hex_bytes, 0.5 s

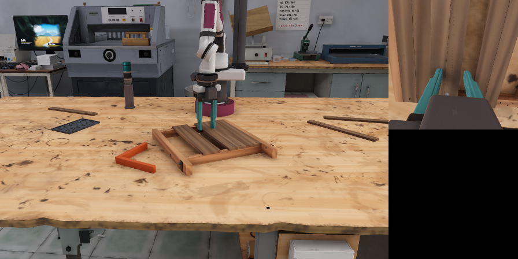R 39 340 1023, -1 100 0, -92 -1 -39, 37. Camera 384, 0 33 94, 100 1 0

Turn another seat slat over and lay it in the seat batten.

80080080080080080098F
